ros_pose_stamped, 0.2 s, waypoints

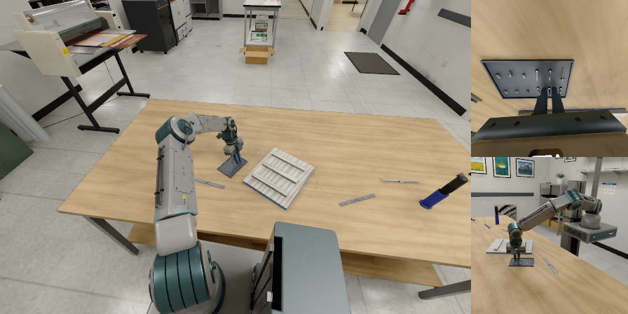R 42 -612 23, -31 14 -94, -41 -91 0, 8. Base. Head -80 47. Camera -63 71 787, 12 -67 -73, -98 -17 0
pose: {position: {x: 0.0415, y: -0.6123, z: 0.0230}, orientation: {x: -0.963, y: 0.204, z: 0.170, w: 0.038}}
gripper: {position: 0.0082}
base: {forward: 0.0000, left: 0.0000, turn_left: 0.000}
head: {pan: -1.395, tilt: 0.816}

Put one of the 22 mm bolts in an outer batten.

pose: {position: {x: 0.0405, y: -0.6127, z: 0.0198}, orientation: {x: -0.963, y: 0.203, z: 0.170, w: 0.038}}
gripper: {position: 0.0091}
base: {forward: 0.0002, left: 0.0000, turn_left: 0.000}
